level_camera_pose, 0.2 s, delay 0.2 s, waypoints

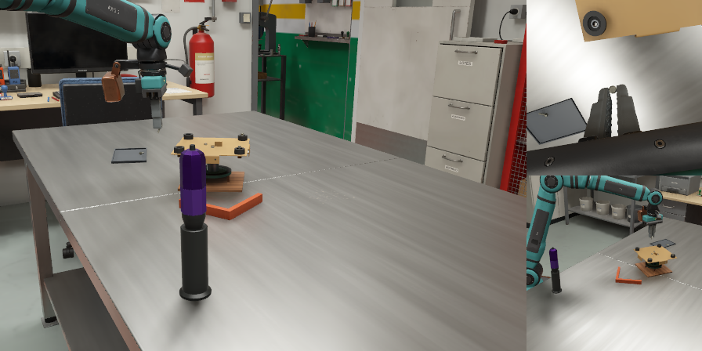R -264 263 1302, 4 100 1, 7 1 -100, 8. Base. Camera 398, 1 29 96, 100 -2 0
R434566575504600501507501400008 B500500500

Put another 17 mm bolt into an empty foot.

R446562552536593503507500400000 B500499500
